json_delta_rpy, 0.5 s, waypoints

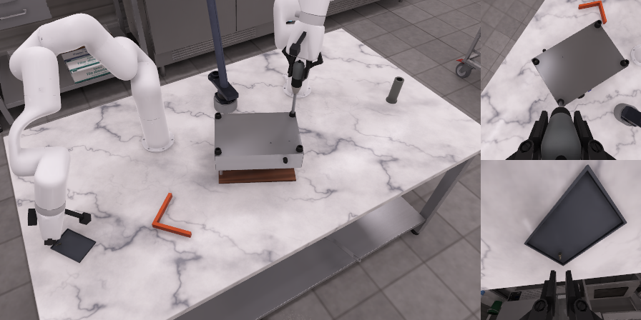R 335 -770 60, -7 -34 -94, 98 -21 0, 13. L 329 100 347, 18 -29 -94, -85 -52 0, 36. Camera 1110 -552 1049, -58 33 -75, 49 87 0

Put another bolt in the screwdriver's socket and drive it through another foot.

{"right": {"position": {"x": -0.1, "y": 0.0, "z": 0.0}}, "left": {"position": {"x": -1.3, "y": 1.6, "z": -6.7}, "rotation": {"roll": 0.0, "pitch": 0.6, "yaw": 0.0}, "grip": 0.00}}
